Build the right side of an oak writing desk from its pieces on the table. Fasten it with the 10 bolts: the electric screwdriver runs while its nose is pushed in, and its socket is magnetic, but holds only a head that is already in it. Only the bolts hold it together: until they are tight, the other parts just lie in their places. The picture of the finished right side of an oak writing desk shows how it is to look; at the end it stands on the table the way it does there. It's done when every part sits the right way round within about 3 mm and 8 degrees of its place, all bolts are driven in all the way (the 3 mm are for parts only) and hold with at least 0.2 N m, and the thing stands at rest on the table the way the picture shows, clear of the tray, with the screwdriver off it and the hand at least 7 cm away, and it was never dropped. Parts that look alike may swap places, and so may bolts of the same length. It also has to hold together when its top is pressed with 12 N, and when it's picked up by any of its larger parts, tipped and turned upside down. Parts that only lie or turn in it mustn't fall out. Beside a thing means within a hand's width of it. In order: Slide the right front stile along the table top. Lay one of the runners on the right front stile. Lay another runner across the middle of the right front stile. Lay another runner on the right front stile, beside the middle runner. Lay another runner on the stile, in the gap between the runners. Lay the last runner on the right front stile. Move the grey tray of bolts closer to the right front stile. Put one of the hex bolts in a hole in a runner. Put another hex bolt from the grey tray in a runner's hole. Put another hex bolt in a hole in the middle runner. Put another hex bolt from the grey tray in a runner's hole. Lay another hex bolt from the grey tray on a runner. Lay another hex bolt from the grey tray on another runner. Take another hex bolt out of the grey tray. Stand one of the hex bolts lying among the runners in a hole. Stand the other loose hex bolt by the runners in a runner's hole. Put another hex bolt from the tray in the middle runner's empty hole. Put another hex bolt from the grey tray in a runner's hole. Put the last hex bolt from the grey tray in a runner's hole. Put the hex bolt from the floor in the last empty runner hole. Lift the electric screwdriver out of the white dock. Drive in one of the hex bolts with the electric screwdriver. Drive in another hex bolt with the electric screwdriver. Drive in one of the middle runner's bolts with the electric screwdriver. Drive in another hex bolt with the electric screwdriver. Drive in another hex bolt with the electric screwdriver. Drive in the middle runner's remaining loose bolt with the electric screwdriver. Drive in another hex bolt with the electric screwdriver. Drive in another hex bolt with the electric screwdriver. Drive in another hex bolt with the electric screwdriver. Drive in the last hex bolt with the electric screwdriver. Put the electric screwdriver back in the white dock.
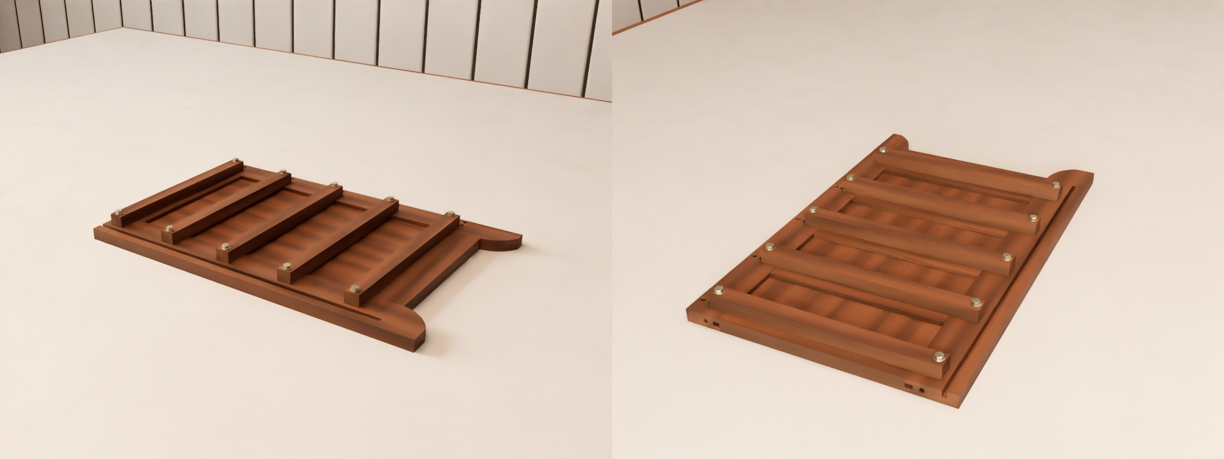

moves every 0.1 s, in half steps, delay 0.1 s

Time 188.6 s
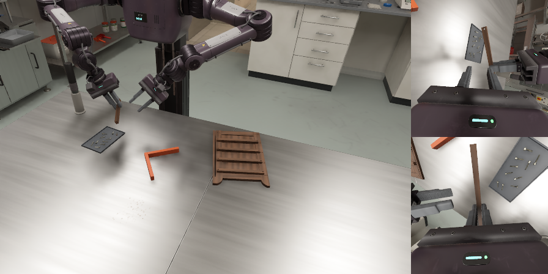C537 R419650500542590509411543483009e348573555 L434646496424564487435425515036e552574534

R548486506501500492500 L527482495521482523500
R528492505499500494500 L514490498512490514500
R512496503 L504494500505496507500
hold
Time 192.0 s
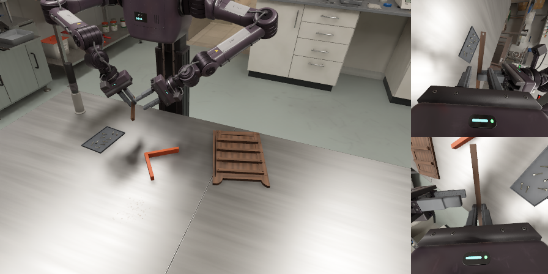C537 R431647501548587510414549484009e352575553 L438643494415549483451413490036e556575540

L476512497
L484508500
L492504501
L496500501
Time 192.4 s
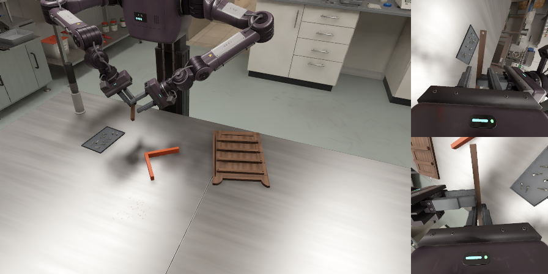C537 R431648501548587510414549484009e352575553 L432646493414549484452413491036e553577535

hold
hold
L500498502498500500464
hold
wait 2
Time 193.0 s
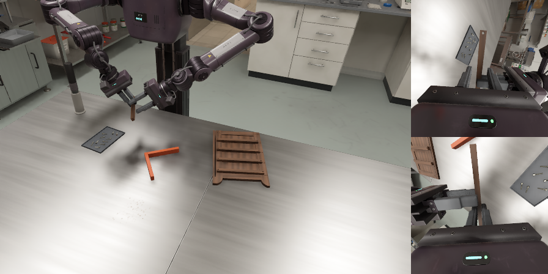C537 R431648501548587510414549484009e352575553 L432647493414549483452413491032e552577535

hold
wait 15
R498498502500500500535
hold
hold
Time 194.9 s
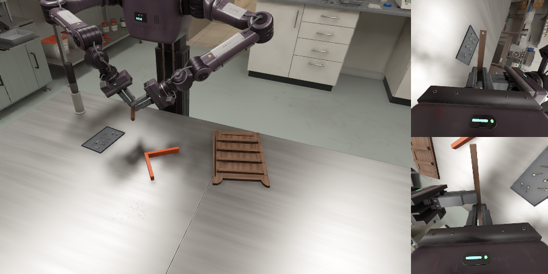C537 R431647501548587510414549484009e352575552 L432647493414549483452413491011e552577535

hold
R500498504
hold
hold
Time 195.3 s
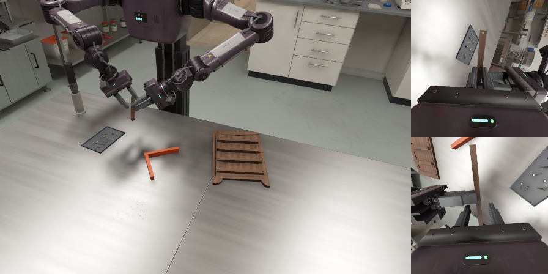C537 R431647501548587510414549484044e352575552 L432647493414549483452413491011e552577535

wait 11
R498498502
R496492501 L500500502
R492484501 L504500502
R482472500 L518502504495504493500
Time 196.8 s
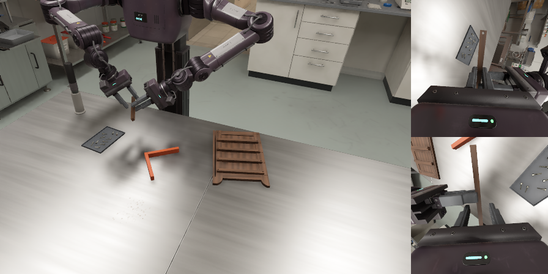C537 R430646501548587510414549484044e352574553 L432647493414549483452413491011e552577535

R472466499500500502500 L533506506488510486500
R458470499499500506500 L554508507478516479500
R441482501499500512500e485466508 L576512505473522472500
R423500503496500516500 L592518507470530466500e526480537
